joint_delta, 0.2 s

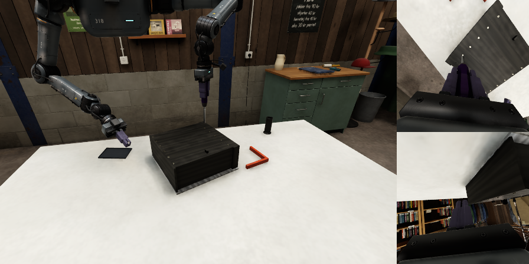R joints -3 27 -54 93 12 -15 21, 404 -30 145, 69 49 -53, -57 82 0, 2. L joints 94 71 -121 122 -66 -13 3, 341 356 310, 1 0 -100, 70 -71 0, 27. Torso joints 640. Base. Camera 1208 74 581, -85 24 -46, 28 96 -2

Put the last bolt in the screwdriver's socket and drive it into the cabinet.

R500500500500500500500498 L503501502503495502503473
